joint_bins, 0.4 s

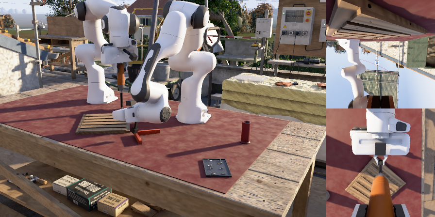R joints 39 22 19 90 -7 67 -22, 449 188 1085, 0 2 -100, 99 -17 0, 34. L joints -26 27 21 138 68 78 18, 451 201 885, -17 -97 -15, 99 -17 0, 2. Camera 1625 1195 1341, -80 -52 -28, -55 84 1

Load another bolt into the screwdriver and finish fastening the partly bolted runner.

128 129 128 131 127 124 129 79 128 128 128 128 128 128 128 0
